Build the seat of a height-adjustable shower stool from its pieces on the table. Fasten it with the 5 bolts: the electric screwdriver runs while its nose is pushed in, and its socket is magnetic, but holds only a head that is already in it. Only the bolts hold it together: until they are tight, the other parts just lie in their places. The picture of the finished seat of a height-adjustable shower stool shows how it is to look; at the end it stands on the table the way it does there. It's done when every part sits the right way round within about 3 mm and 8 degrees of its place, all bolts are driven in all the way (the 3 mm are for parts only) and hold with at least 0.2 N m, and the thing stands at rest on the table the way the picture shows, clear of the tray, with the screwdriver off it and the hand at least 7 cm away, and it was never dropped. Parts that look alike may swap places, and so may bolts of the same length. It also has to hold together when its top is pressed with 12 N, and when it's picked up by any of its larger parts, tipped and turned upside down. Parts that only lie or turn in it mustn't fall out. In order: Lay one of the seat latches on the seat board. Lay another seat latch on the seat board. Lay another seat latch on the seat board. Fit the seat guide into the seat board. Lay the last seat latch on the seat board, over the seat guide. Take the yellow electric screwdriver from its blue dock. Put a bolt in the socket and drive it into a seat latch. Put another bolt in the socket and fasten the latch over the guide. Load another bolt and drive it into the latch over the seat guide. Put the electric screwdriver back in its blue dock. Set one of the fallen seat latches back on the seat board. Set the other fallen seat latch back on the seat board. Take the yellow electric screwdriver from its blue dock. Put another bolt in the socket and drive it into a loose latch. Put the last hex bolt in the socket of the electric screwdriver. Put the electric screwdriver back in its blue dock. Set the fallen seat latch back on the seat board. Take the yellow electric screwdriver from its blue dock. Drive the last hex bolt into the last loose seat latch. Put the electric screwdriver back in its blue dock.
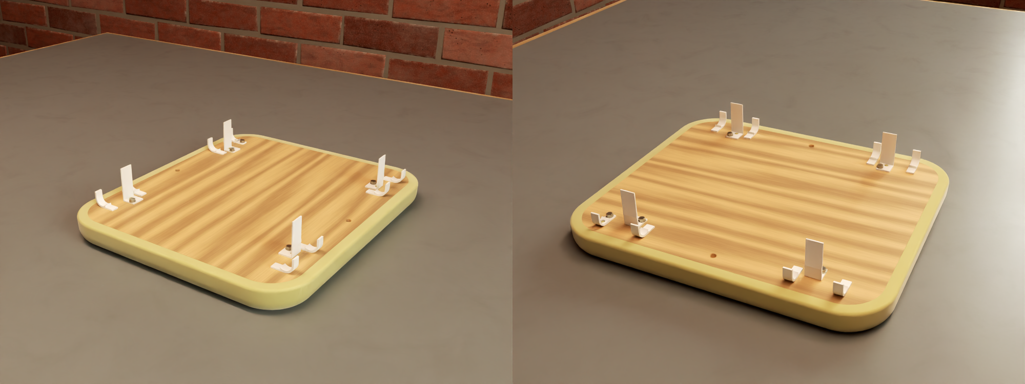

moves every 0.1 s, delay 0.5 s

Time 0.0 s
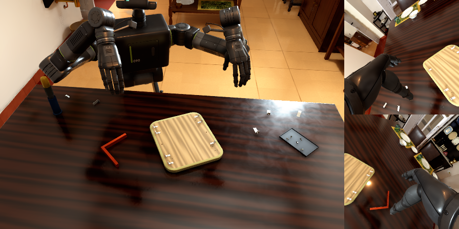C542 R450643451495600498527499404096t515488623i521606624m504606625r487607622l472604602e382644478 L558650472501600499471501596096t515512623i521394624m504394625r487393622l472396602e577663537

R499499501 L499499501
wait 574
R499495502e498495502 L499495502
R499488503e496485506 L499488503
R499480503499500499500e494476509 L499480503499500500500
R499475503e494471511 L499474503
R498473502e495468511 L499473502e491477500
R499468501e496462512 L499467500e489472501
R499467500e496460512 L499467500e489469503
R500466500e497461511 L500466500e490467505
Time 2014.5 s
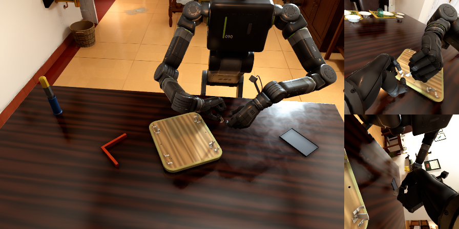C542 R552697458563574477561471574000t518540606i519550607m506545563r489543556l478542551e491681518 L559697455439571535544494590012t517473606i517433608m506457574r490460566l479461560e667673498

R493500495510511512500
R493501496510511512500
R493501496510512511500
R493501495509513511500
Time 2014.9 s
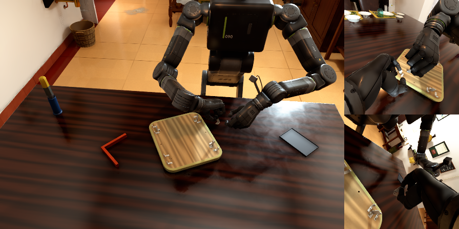C542 R548698456546587483576472559000t518540606i519550607m506545563r489543556l478542551e490677515 L559697455439571535544494590012t517473606i517433608m506457574r490460566l479461560e667673498

R493501495509513511500
R493502495509512511500
R493502495508513511500
R493502496508513511500
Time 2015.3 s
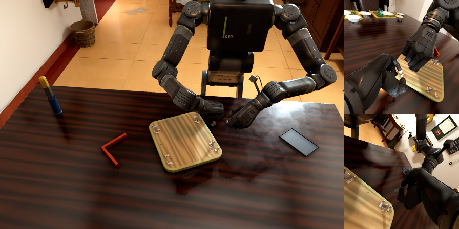C542 R544699454528596491588478542000t518540606i519550607m506545563r489543556l478542551e490674512 L559697455439571535544494590012t517473606i517433608m506457574r490460566l479461560e667673498

R492501496508514511500
R492501495508514511500
R493501495507514510500
R493502495506514510500 L499501499498501498500
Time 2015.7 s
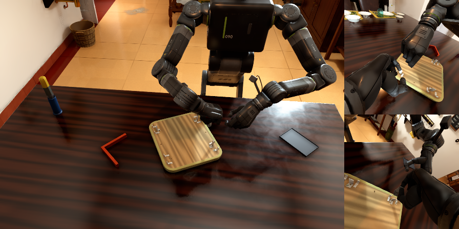C542 R541699452511599501597489522000t518540606i519550607m506545563r489543556l478542551e490671510 L559697455439571535544494590012t517473606i517433608m506457574r490460566l479461560e667673498

R492502496506514510500 L496504495495502494500
R492502496506515510500 L493507492493503490500
R492502496505516510500 L492510490491503487500
R492502495504516510500 L492511489489504485500
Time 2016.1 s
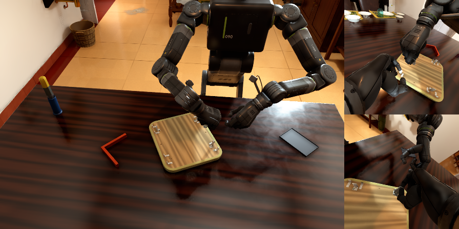C542 R537701451497599513600503501000t518540606i519550607m506545563r489543556l478542551e490668508 L559697455439571535544494590012t517473606i517433608m506457574r490460566l479461560e667673498

R492502495504516510500 L491511489489504485500
R492502496504516509500 L491512490489504485500
R492502496504516509500i503488492 L491513489489504485500
R492501495503516509500 L490512488489504486500
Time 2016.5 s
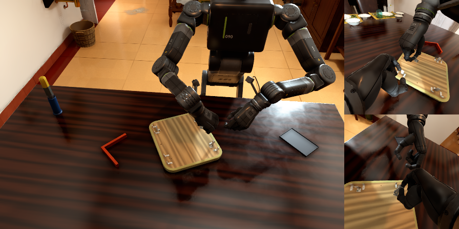C542 R533702449487596524596518481000t518540606i519550607m506545563r489543556l478542551e491666507 L557699453446578532546495589012t517473606i517433608m506457574r490460566l479461560e663671495

R493501496503516510500t502512492 L490513488489504486500
R492502496503517510500 L491513489489504485500
R492503496502517509500 L491512490490503486500
R491502495501517508500 L492509492491503489500
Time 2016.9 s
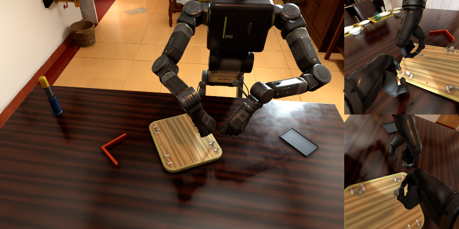C542 R530703447480592534586533461000t518540606i519550607m506545563r489543556l478542551e491664506 L554705448465591522550498587012t517473606i517433608m506457574r490460566l479461560e654668490

R491501495500517508500 L495506495494502492500
R491501496500517508500 L499503497496501495500
R491502497500517508500e497495499
R491502497499517508500
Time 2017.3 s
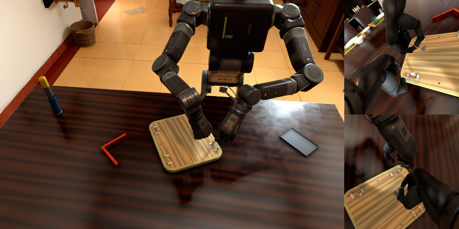C542 R526704445478587544569546444000t518540606i519550607m506545563r489543556l478542551e492663505 L551711442487599508555500583012t517473606i517433608m506457574r490460566l479461560e644665487

R491501496498517508500
R491501496498517508500
R491501496498517508500
R492501496498517508500
